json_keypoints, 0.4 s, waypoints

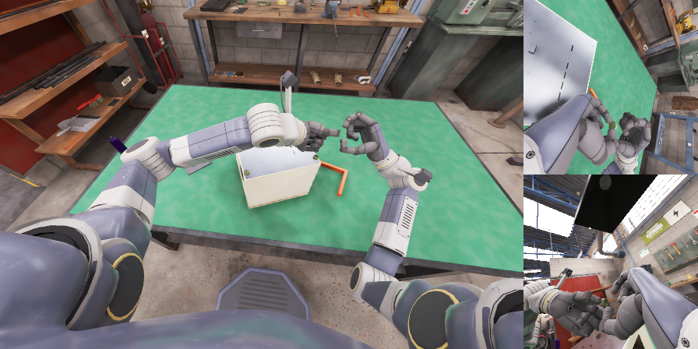R 495 -157 1057, 0 100 0, 71 0 70, 15, tips 18 26 107, 17 68 108, 7 44 74, -10 40 66, -22 39 59. L 491 -146 1055, 11 -98 -16, -70 -19 69, 3, tips 17 -33 106, 18 -59 108, 7 -44 69, -10 -41 62, -21 -40 56. Base. Camera 106 8 1380, 57 7 -82, 13 -99 0
{"right": {"points": [494.7, -276.8, 1057.4, 482.5, -156.8, 1044.9, 507.6, -156.8, 1069.8], "thumb": [17.6, 25.5, 106.6], "index": [17.4, 68.0, 108.2], "middle": [6.6, 43.7, 73.8], "ring": [-9.6, 40.2, 66.1], "little": [-21.7, 38.9, 59.2]}, "left": {"points": [477.2, -28.4, 1073.6, 482.9, -148.3, 1062.5, 499.0, -143.9, 1046.6], "thumb": [17.3, -33.1, 106.2], "index": [18.2, -58.8, 108.0], "middle": [6.5, -43.6, 69.4], "ring": [-10.0, -41.2, 61.7], "little": [-21.4, -40.0, 55.6]}, "base": [0.0, 0.0, 0.000]}

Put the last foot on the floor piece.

{"right": {"points": [495.9, -254.4, 1057.7, 483.7, -134.4, 1045.2, 508.7, -134.4, 1070.0], "thumb": [17.6, 26.1, 106.6], "index": [18.1, 67.2, 107.9], "middle": [6.6, 43.7, 73.9], "ring": [-9.6, 40.2, 66.2], "little": [-21.6, 38.8, 59.2]}, "left": {"points": [477.2, -28.2, 1073.7, 483.6, -147.9, 1061.9, 498.3, -143.9, 1047.3], "thumb": [17.1, -33.9, 105.5], "index": [18.2, -56.0, 106.7], "middle": [6.5, -43.7, 69.4], "ring": [-10.1, -41.4, 61.0], "little": [-20.6, -39.8, 54.8]}}
